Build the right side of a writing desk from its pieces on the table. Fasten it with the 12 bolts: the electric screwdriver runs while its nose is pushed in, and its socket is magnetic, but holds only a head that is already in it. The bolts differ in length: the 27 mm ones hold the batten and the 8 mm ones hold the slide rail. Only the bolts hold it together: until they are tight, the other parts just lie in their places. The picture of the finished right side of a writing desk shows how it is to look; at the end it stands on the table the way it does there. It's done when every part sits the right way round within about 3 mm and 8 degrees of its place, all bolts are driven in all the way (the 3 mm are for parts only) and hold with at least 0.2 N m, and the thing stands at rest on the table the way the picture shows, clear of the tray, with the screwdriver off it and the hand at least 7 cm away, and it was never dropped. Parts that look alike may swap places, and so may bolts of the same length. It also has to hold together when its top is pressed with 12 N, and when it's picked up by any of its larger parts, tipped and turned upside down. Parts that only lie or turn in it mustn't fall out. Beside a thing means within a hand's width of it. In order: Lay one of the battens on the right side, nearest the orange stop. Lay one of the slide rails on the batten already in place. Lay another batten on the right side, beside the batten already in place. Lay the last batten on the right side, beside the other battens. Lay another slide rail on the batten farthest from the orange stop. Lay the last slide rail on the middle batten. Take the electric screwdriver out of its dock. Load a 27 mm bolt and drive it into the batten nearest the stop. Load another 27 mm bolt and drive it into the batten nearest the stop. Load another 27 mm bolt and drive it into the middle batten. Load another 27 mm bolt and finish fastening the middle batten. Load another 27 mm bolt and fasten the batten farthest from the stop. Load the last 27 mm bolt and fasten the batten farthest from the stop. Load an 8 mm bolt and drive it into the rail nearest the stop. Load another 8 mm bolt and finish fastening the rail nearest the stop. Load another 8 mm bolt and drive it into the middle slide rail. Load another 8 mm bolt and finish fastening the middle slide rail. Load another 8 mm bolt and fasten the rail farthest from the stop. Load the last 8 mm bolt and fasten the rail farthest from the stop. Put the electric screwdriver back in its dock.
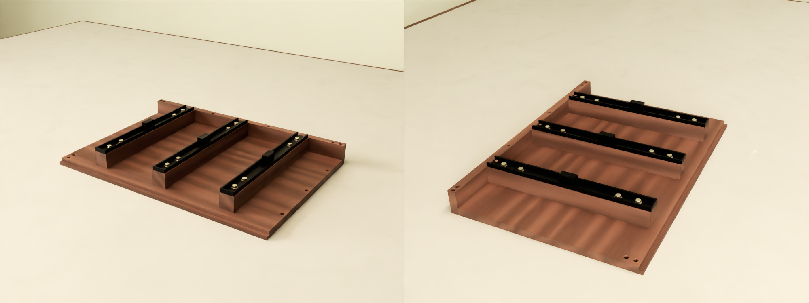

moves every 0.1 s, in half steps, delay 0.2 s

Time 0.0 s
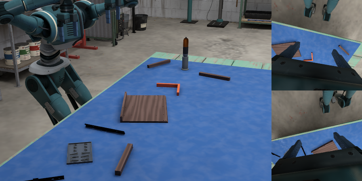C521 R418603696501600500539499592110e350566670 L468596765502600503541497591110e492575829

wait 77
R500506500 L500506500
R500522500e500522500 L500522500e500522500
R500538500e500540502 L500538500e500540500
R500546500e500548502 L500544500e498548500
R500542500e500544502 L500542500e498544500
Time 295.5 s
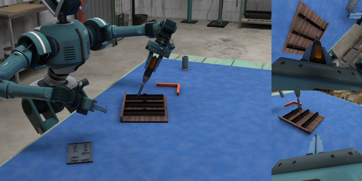C521 R468659605575551542558479421002e353626596 L515634661456588480415452480032e524604744

L431478429487480506500
L432480427489480506500
L434480424489480506500
L437484428489480506500
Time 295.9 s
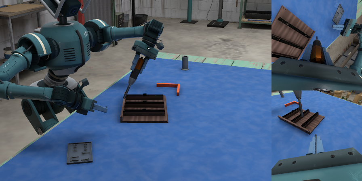C521 R468659605575551542558479421002e353627596 L499631645455583466421446471032e522604737

L444488437489482506500
L460494454492488503500
L475498472494494503500
L489500486
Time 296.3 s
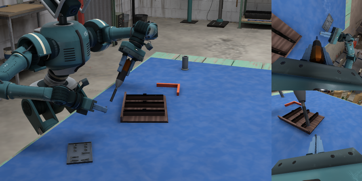C521 R468659605575551542558479421002e353627596 L486628630457578454428440465032e518602727

L497502494
L500502498
hold
hold
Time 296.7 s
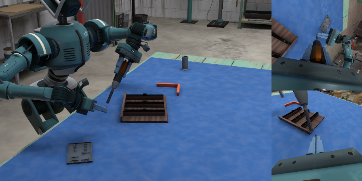C521 R468659605575551542558479421002e353627596 L483628627457577452429439465032e517602725

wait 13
L500498500498502498500
L501500494492516489500
L502502487484534478500
L502504486474550470500
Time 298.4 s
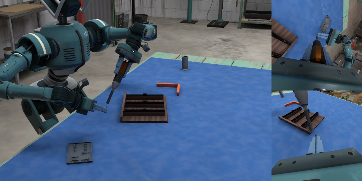C521 R468659605575551542558479421002e353627596 L483629627458577452429439466032e517602725

L500506488469558465500
L498506490474554466500
R500498500 L497504492479544471500
R500500500 L497502494485528484500
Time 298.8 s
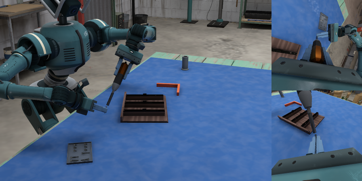C521 R468659605575551542558479421002e353627596 L484630624458578453411454503032e516605722

L495500497495508497500
R500498502 L495500497503490508500
L493498497511476514500
L496498499519458525500
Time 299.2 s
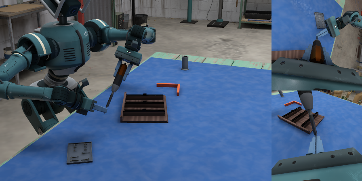C521 R468659605575552542558479421002e353627596 L483630622458579454409467527032e515606720

L498498500527442536500
L500498500529436540500
L502498500530436542500
L500498500532432541500
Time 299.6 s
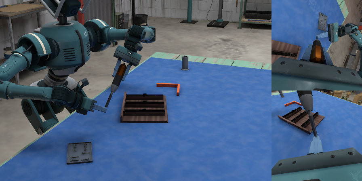C521 R468659605575551542558479421000e353627596 L482631623458578453414450493032e515605720

R500500500 L502498502534430543500
L500498500534430543500
L500500500532432541500
L500500500521456527500
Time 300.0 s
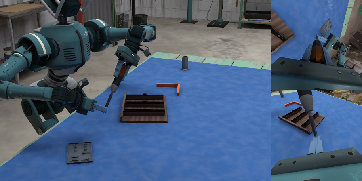C521 R468659605575551542558479421000e353627596 L482631623458576451450436442032e515603721

L500498500
L500498500500496500500
hold
hold
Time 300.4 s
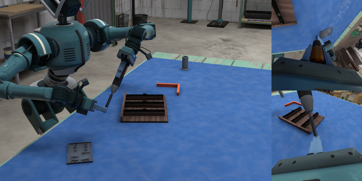C521 R468659605575551542558479421000e353627596 L481631623459576450486440421032e515601722

L500498500
hold
L500498500490518488500
L500500500474548470500
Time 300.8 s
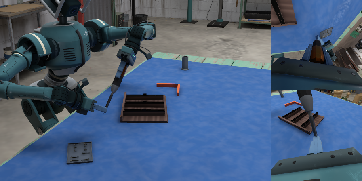C521 R468659605575551542558479421000e353627596 L481631623460576450486440421032e515601722

L500500500466568459500
L500498500463576454500
L500498500461578452500
L500498500461578452500
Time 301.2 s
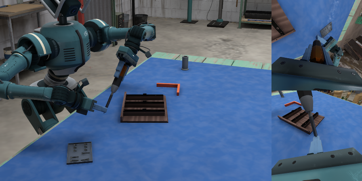C521 R468659605575551542558479421000e353627596 L482631623459577451451436441032e515603721

L500500500463576454500
L500500498464572456500
L500498498475548474500
L500498500495510497500
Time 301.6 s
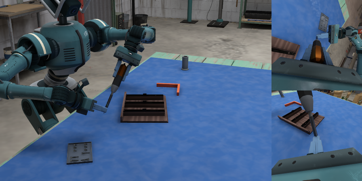C521 R468659605575551542558479421000e353627596 L482631622459578453411454500031e515605720

L498498500503490506500
hold
L500498500500498502500
hold
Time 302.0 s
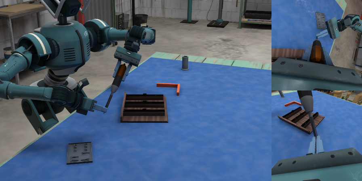C521 R468659605575551542558479421002e353627596 L482631622459579454409463519032e515606720

hold
hold
R500500500500500500514
R500500500500500500507
hold
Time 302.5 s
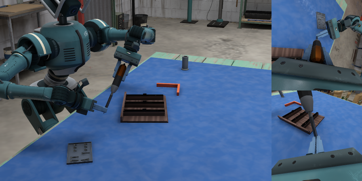C521 R468659605575551542558479421002e353627596 L482631622459579454409463518032e515606720

hold
hold
hold
hold
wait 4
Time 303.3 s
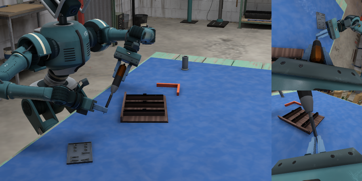C521 R468659605575551542558479421007e353627596 L482631622459578454409462518032e515606720

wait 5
R498498500
R495496497
R488494492503502504500 L501498504
R484492489505506507500 L504498510502500500500
R484496480515516518500 L507498527506500497500
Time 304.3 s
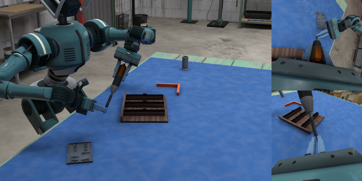C521 R468658604575551542558479421007e352627596 L482631622459578454409462518032e515606720

R485502474528528532500 L510498547511498492500
R486508468538540542500 L516498568516496487500
R488514466545550551500 L519498586520496486500
R490514465548556555500 L521500596522496486500e518468556
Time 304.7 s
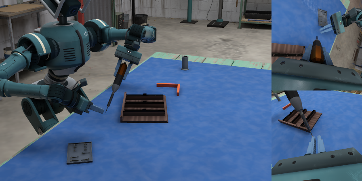C521 R465658600572557540550497413007e351624596 L484631628461582457408465516032e517605723

R492514463546560553500 L521500600524496484500
R490514465543562551500 L521498600524496484500
R490516465541564550500 L521498598524496486500
R492516463537570550500 L519498598524496484500
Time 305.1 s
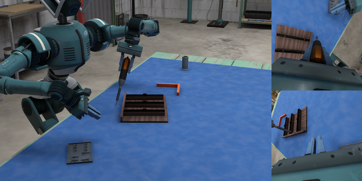C521 R462661592562570535504542409007e355622595 L488631648473592470404474507032e521598735

R492516463535574549500 L517498599524496484500
R490514463532574545500 L519498596524496484500
R489514461528576544500 L522500592522496486500
R489510461525580540500 L519502576518498489500
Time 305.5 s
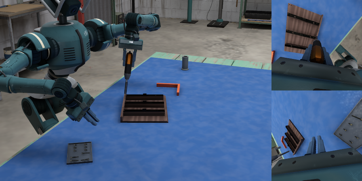C521 R459665584549582528443555439007e360620593 L493631670486598486401486501032e522594747

R488510464523582539500 L514506556515498491500
R487512462519582537500e530484495 L506510533509498494500e497494519
R489512461514582536500 L502512514
R487512462510586535500 L501508504
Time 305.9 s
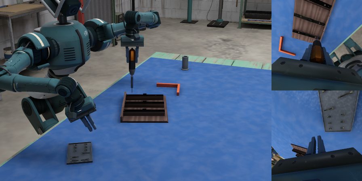C521 R456668576536591521407538496007e366618592 L497632687495600500400495497032e523592756

R488512464507586531500 L500504500
R487512462505588528500 L500502500
R487512462501588526500 L500500500502500500500
R488512466498582525500
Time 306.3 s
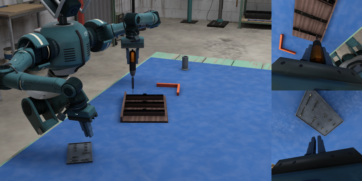C521 R453670568521597511418511557007e373616591 L497634689496600501400496497032e523593757

R491514471498570521500
R492516479496550515500
R496518489497528509500
R497514496
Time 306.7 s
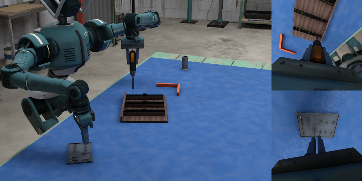C521 R451673561506600502465500594007e381615591 L497634689496600502400496497032e523593757

R500508498500502500500
hold
R500502500500500500500
R500500502
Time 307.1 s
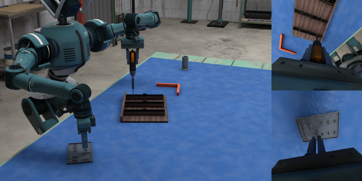C521 R450676559503600501478500597007e383616591 L497634689496600502400496497032e523593757

hold
hold
hold
hold
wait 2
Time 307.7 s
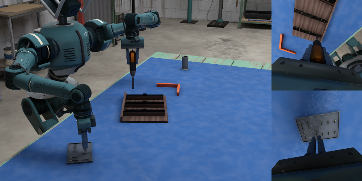C521 R451676559502600501478500597007e383616591 L497634689496600502400496497032e523593757

hold
hold
hold
hold
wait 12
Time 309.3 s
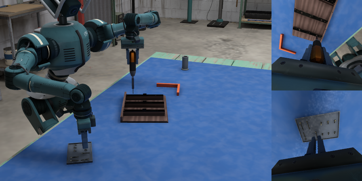C521 R451676559502600501478500597007e383616591 L497634689496600502400496497032e523593757

hold
hold
hold
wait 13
R500502500
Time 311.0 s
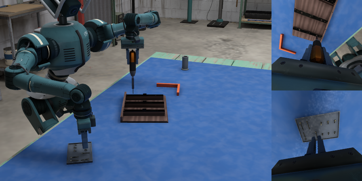C521 R451676559502600501478500597007e383616591 L497634689496600502400496497032e523593757

R500508500 L502502498
R500516500 L502506498
R502524500 L500508498
R502526500 L500510500
R500522500 L500508500
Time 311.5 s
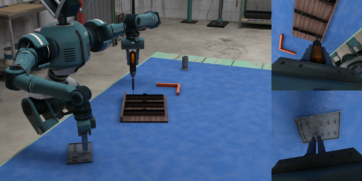C521 R451679559503600501478500597007e383617591 L497635688496600502400496497032e523593757

R500516500 L500506500
R500510500 L500504500
R500506500
R500504500
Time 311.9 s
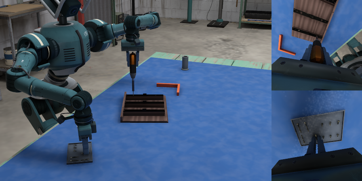C521 R451683559503600501478500597007e384619591 L497637688496600502400496497032e523594757

hold
R498502498
R498502498500500500492
hold
hold
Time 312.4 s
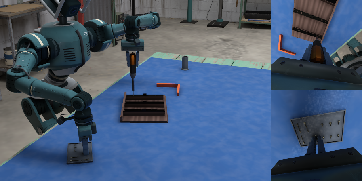C521 R451684559503600501477500597007e384619591 L497637688496600502400496497032e523594757

hold
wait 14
R500500500
R500492502 L500500500
R500482502 L500496502
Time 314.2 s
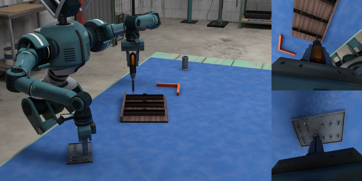C521 R451684559503600501478500597002e384619591 L497637688496600502400496497032e523594757

R502472500
R502470500e502480500 L500496502
R502474500 L500498500
R500482502 L500502500
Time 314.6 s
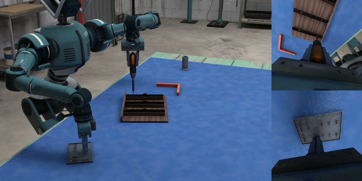C521 R451679559503600501478500597002e383618591 L497637688496600502400496497032e523594757

R500494500 L500506500
hold
hold
hold
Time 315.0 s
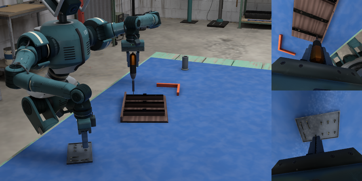C521 R451676559502600501478500597002e383615591 L498638688496600502400496497032e523593757

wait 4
L500502500
L500504502
L498510502
L498512502
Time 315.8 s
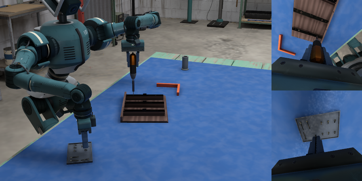C521 R451676559503600501478500597002e383615591 L498638688496600502400496497032e523593757

L498512502
L498508502
L500506502
L500506500
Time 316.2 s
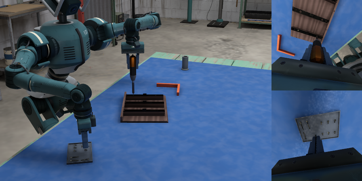C521 R451676559503600501478500597002e383615591 L497641689496600502400496497032e524595758

hold
L498502500
hold
hold
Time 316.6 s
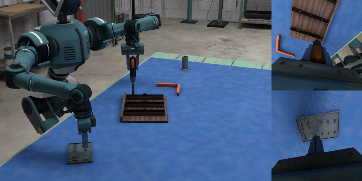C521 R451676559503600501478500597002e383615591 L497642689496600501400497497032e524595758

L500502502
hold
hold
hold
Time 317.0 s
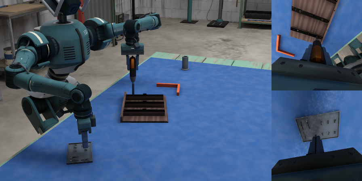C521 R451676559503600501478500597002e383615591 L497642689497600501400497497032e524595758

L502502500
L506500497
hold
L498500498
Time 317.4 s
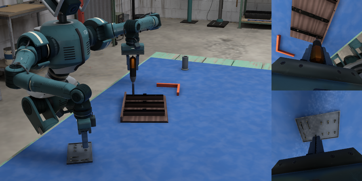C521 R451676559503600501478500597002e383615591 L497642689496600501400496497032e524595758

L496500501
L502500502
hold
L500498498
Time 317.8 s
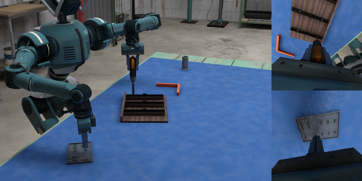C521 R451676559503600501478500597002e383615591 L497642689497600502400497497032e524595758

L498500498
L498500502
L501500506
L502500502
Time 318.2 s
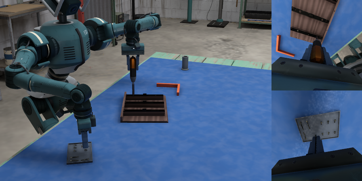C521 R451676559503600501478500597002e383615591 L497642688496600502400496497032e524596757

L502500498
L500500498
hold
hold
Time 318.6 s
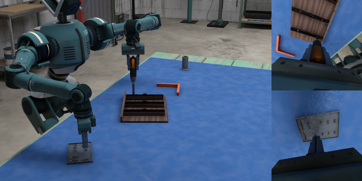C521 R451676559503600501478500597002e383615591 L498642689496600502400496497032e524596758

hold
Le507542491
L500500502
L503500504
hold
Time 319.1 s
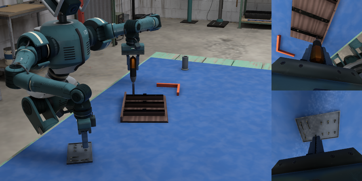C521 R451676559503600501478500597002e383615591 L498642689496600502400497497032e525599757

L501500496
L499500494
L496500503
hold
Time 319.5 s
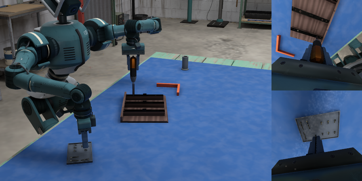C521 R451676559503600501478500597002e383616591 L498642689496600501400496497032e525601757

L504500499
L505500495
L496500499
L492500503
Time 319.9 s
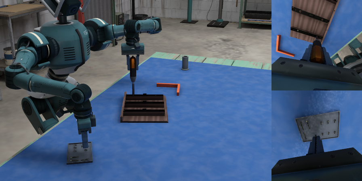C521 R451676559503600501478500597002e383616591 L498642689496600501400496497032e525601757

L498500502
L504500499
L504500499
hold
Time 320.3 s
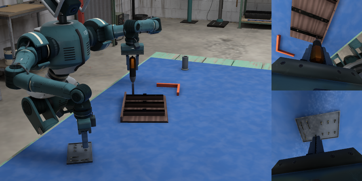C521 R451676559503600501478500597002e383616591 L497642689497600502400497497032e525601756

hold
hold
Le505532491
hold
L500504500
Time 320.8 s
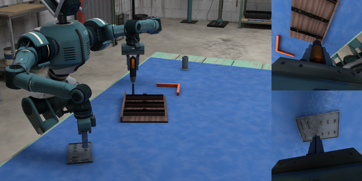C521 R451676559503600501478500597002e383616591 L497642689496600502400496497032e525601757

L500508500
hold
L502506500
hold
